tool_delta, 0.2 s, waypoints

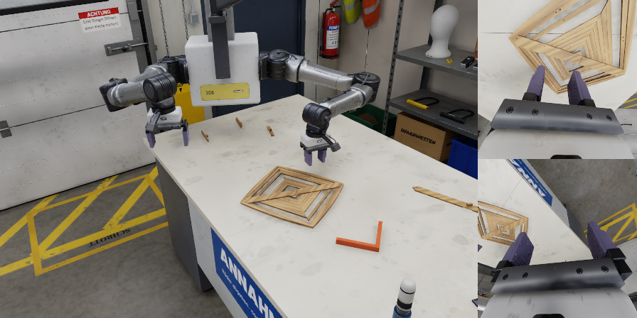R -249 553 1074, 0 100 0, -100 0 1, 94. L 228 736 1223, 0 100 1, -94 0 -33, 42. Base. Camera 896, -3 51 86, 100 6 0

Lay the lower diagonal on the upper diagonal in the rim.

R499500501500500500500 L498500501500500500500 B484530435
